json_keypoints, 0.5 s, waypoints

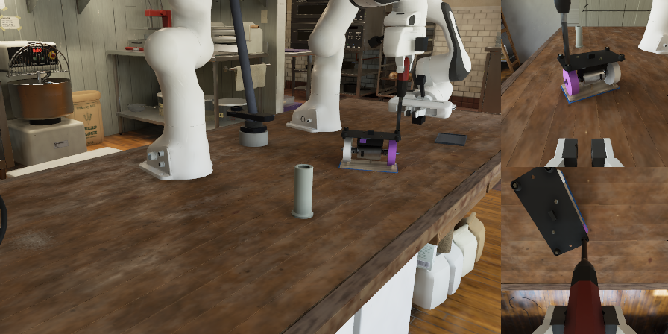R 478 75 281, 0 0 -100, 0 100 0, 27. L 441 267 120, 0 -98 -17, -100 0 0, 11. Camera 974 -1153 396, -62 72 -30, 76 65 0
{"right": {"points": [477.7, 75.1, 400.8, 477.6, 52.0, 280.7, 477.7, 98.9, 280.8]}, "left": {"points": [440.4, 385.2, 141.4, 425.4, 267.0, 120.4, 456.4, 267.1, 120.4]}}

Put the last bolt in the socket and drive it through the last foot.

{"right": {"points": [478.6, 76.3, 398.7, 478.4, 66.7, 278.7, 478.5, 86.7, 278.8]}, "left": {"points": [440.4, 385.2, 141.3, 425.4, 267.0, 120.4, 456.4, 267.1, 120.5]}}
